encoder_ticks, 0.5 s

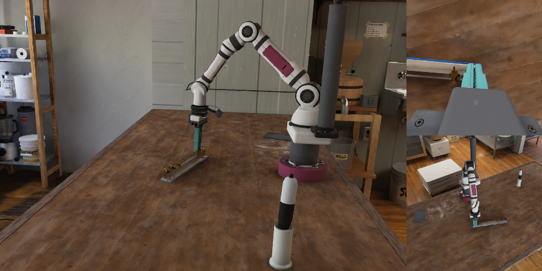R joints 19 42 103 -12 38 -8, 396 -140 40, 3 -3 -100, -33 -94 2, 2. Camera 251 1308 470, 8 -96 -25, -100 -9 2
2264,2525,3215,1916,2484,1955,2

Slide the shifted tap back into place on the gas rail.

2264,2525,3215,1917,2484,1955,0
